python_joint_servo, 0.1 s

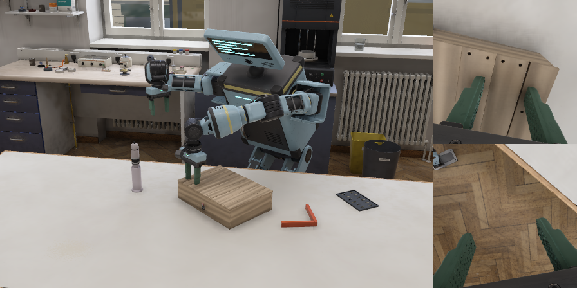R joints 105 72 -49 121 -80 115 -31, 398 -370 992, -1 0 -100, 98 -17 -1, 70. L joints 132 3 -119 53 -64 74 33, 644 56 856, 2 -1 -100, -18 -98 1, 46. Torso joints 350. Base. Camera 1858 1143 1643, -73 -58 -37, -63 78 1
right.servo_j([1.834, 1.262, -0.847, 2.115, -1.390, 2.004, -0.533])
right.gripper.move(0.070)
left.servo_j([2.300, 0.058, -2.070, 0.929, -1.125, 1.289, 0.580])
left.gripper.move(0.046)
torso.move(0.350)
base.move(0.000, 0.000, 0.000)

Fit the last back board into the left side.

right.servo_j([1.834, 1.262, -0.847, 2.116, -1.391, 2.003, -0.533])
left.servo_j([2.301, 0.058, -2.069, 0.929, -1.125, 1.290, 0.580])
left.gripper.move(0.044)
